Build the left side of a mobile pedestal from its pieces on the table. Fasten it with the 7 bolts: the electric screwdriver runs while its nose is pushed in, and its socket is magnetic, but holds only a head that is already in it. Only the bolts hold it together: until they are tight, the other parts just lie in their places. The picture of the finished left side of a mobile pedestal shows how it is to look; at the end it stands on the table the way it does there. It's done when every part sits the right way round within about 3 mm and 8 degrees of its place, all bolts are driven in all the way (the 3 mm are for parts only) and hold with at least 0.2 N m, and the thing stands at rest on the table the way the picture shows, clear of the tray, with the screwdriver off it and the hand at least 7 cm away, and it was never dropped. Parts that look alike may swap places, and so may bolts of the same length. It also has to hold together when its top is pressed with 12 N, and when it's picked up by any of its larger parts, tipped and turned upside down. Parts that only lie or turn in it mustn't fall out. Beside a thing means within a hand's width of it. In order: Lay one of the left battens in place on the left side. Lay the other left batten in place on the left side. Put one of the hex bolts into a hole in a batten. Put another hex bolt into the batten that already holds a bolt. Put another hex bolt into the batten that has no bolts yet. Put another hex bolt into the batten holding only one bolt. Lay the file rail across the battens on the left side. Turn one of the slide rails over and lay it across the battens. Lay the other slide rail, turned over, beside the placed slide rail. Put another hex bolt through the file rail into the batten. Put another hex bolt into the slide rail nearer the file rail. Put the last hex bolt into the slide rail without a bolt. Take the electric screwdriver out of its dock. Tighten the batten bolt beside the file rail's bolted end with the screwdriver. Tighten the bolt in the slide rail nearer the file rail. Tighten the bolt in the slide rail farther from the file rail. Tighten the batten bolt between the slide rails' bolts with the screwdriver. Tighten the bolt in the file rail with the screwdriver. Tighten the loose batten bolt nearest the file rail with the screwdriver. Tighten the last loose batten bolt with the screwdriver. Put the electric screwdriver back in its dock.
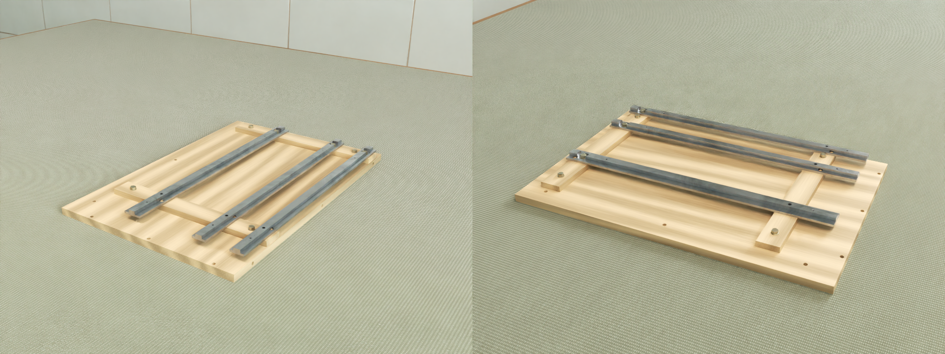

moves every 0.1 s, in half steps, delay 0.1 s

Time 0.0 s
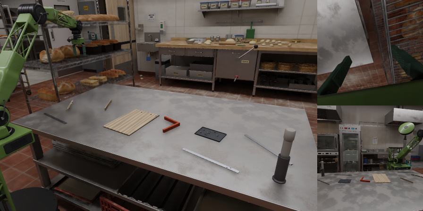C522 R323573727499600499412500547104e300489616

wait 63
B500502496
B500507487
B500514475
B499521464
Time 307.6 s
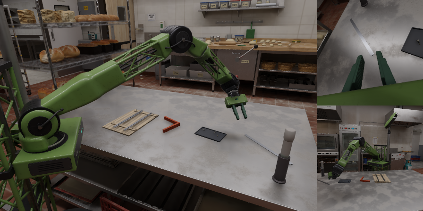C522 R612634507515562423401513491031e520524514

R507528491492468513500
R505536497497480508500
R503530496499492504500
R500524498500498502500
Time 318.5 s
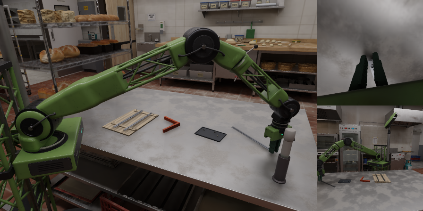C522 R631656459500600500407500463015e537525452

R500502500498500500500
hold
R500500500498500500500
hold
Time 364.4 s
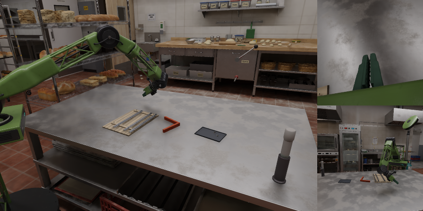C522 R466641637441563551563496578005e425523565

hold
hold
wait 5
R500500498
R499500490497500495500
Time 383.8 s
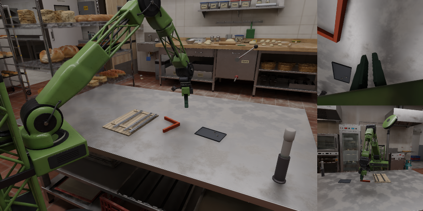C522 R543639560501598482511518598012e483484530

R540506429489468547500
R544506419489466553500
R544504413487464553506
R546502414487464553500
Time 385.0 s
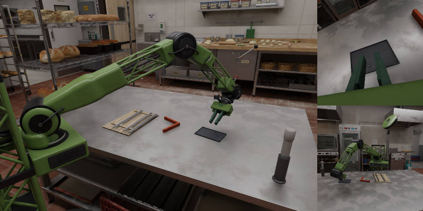C522 R570641509441551437428502569022e525532513

R506518489497494506500
R500508498
R500506500
R500500500
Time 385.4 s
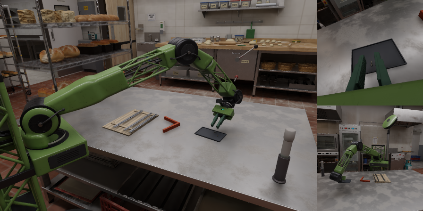C522 R571644507441547434425500566022e527539513

hold
hold
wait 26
R500502500500500500497
R502506498
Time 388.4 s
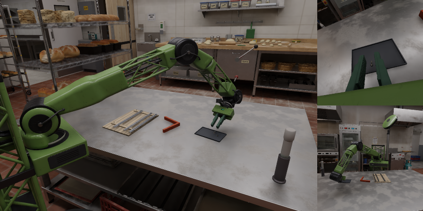C522 R571644507442547434425500566022e527539513

R502510498500502500492
R502514498
R502518498
R502522500500502500500
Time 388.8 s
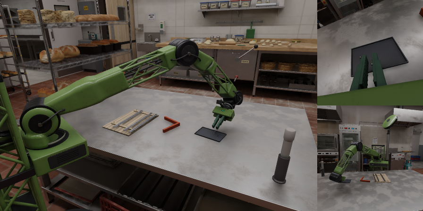C522 R572646507441547434426500567012e528540513

R500522500
R498520498
R498514498
R500508498
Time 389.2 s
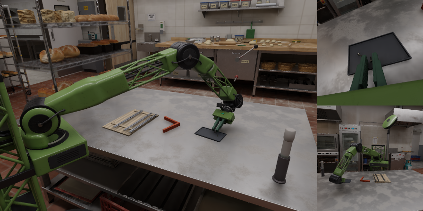C522 R572651506440547435426500567012e529544513

R502504500
R500506500
hold
R500506500
hold
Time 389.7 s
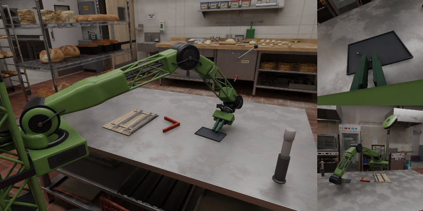C522 R572652506440547435426500568012e530545513

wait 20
R500506500500500498494
R500506500500500498494
R500506500500500500494
R502506498500500500494
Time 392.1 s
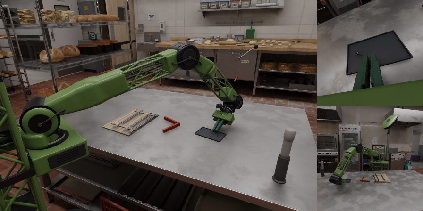C522 R571652506441547435426501568006e530545513

hold
hold
hold
hold
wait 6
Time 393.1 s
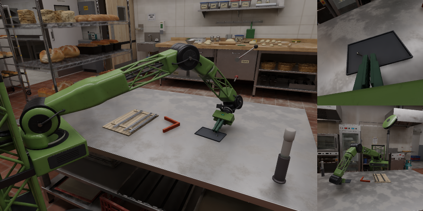C522 R572652506440547435426500568005e530545513

R502504498
R502498498502498498500
R502490498506494499500
R502474500510490501500
R502460502512486502500
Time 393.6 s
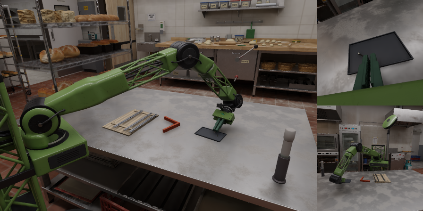C522 R572650506442549434424498565005e529543513

R497456508516482502500
R486456514520478503500
R468468524524474503500
R451480535526472504500
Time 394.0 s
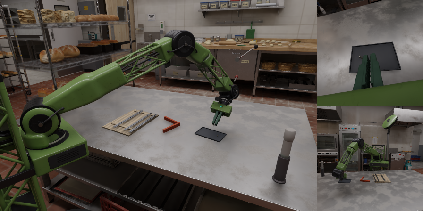C522 R570641508451557433416489552005e524530514

R439490546528470504500
R432498551530470502500
R428500552530470502500
R428500552532468504500
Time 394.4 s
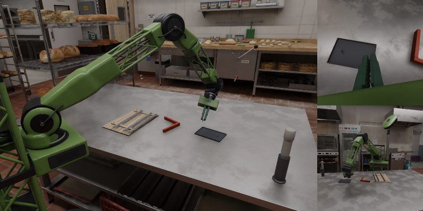C522 R556640518465570437406478527005e512511519

R430500551532468504500
R428498551530470504500
R426498552530470504500
R424498554530468504500
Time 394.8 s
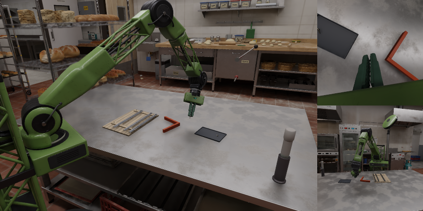C522 R540640530477582447404472498005e498496524

R424496554532468504500
R423496556532468504500
R423498556529470506500
R423500558529470506500
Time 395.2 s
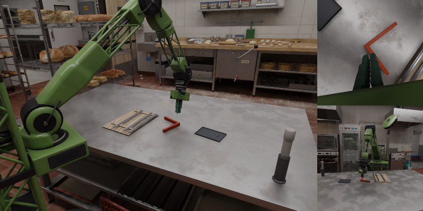C522 R523639542486592463409473467005e485483528

R423500558530468504500
R423498558532468504500
R423498556531468506500
R422498554529468506500
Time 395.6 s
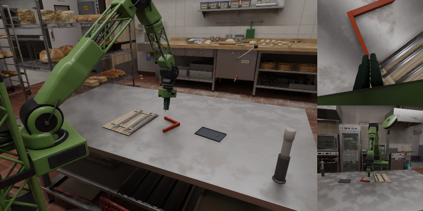C522 R505639555490598482422481441005e473475530

R423496556530470504500
R425498556528472504500
R437506548523476505500
R450514537520480505500
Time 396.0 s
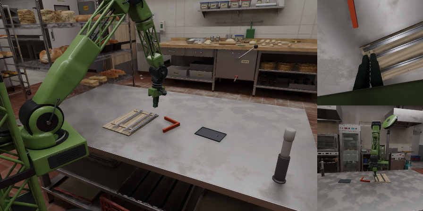C522 R489639567490599500438494422005e464470533

R468522524514486504500
R484524514508492501500
R493522507504498501500
R498516502
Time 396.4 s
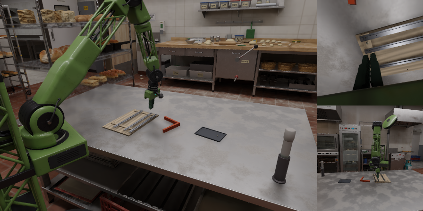C522 R483643571488599508445500416005e463472537

hold
hold
hold
hold
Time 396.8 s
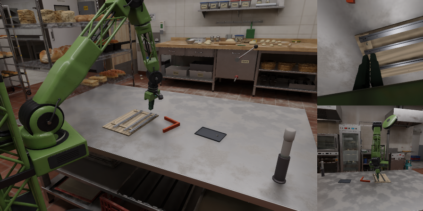C522 R483645572488599508445500417005e464473538

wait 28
R500504500
R500508500
R500512502
R498516502
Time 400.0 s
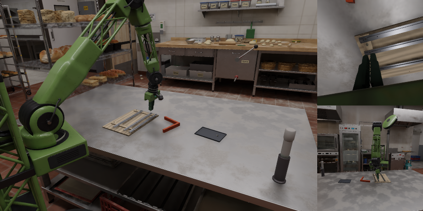C522 R483646572488599508445500417005e464474538

R498518502
R500518502
R500514502
R500510500
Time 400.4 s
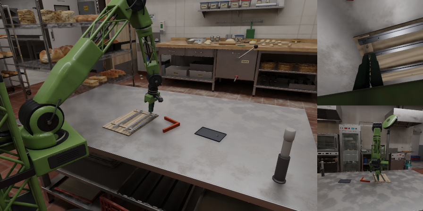C522 R482650572488599508445500417005e466477540

R500504500
R502504502
hold
hold
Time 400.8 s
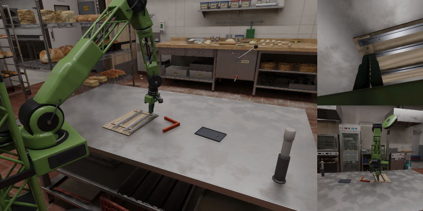C522 R482651572487599508445500417005e467478541

hold
hold
hold
hold
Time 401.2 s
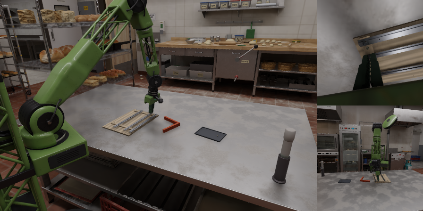C522 R482651572488599508445500417005e467478541

hold
R500500500
hold
R498500500
